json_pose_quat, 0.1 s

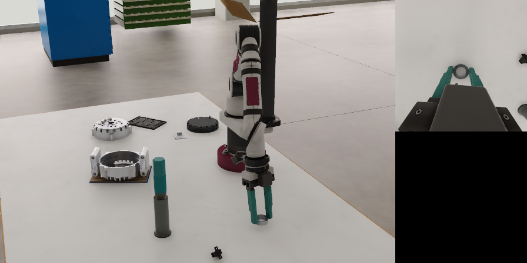R 138 424 800, -4 15 -99, 98 19 -1, 39. Camera 748 1583 1561, -32 -87 -36, -93 36 -2
{"arm": {"position": [0.138, 0.424, 0.800], "rotation": [0.063, -0.635, -0.768, -0.048], "gripper": 0.039}}

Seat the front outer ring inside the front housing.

{"arm": {"position": [0.153, 0.413, 0.810], "rotation": [0.064, -0.636, -0.768, -0.049], "gripper": 0.029}}
